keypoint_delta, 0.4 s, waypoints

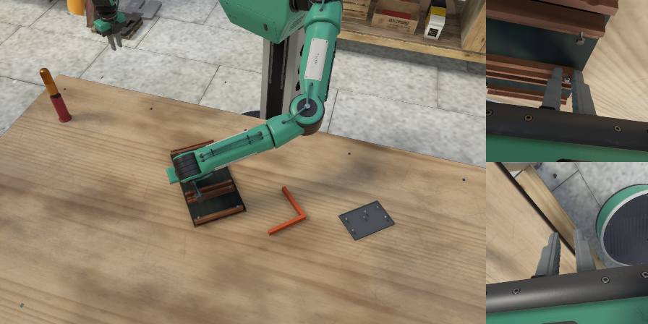R -495 962 1390, 0 100 0, 68 0 74, 18. L -191 1084 838, -18 84 51, -94 1 -34, 13. Base. Camera 1122, 0 77 64, 100 0 0

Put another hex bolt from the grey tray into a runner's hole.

R500500500500500500500500500 L501492499500500499500500499
